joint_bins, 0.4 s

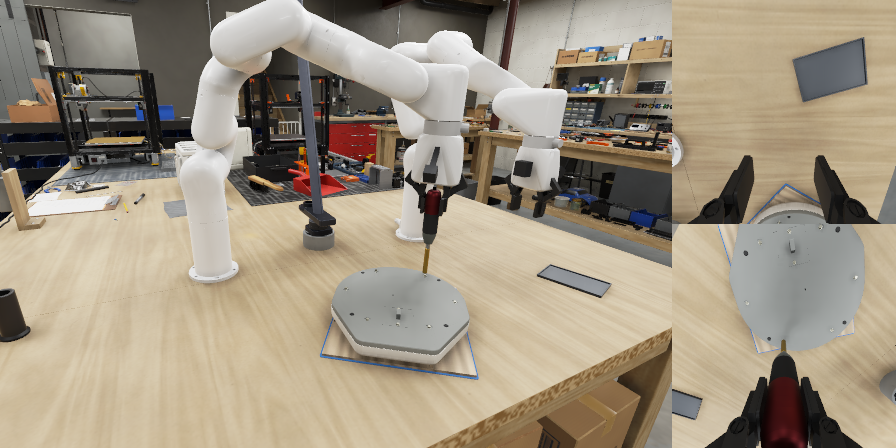R joints 70 16 -17 97 4 68 100, 378 114 230, 0 -2 -100, -75 -66 1, 33. L joints 156 23 -171 146 4 57 72, 391 419 191, 0 1 -100, 100 0 0, 60. Camera 978 -419 456, -84 41 -34, 43 90 2

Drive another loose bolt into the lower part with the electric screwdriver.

128 128 128 132 128 123 128 0 128 128 128 128 128 128 128 173
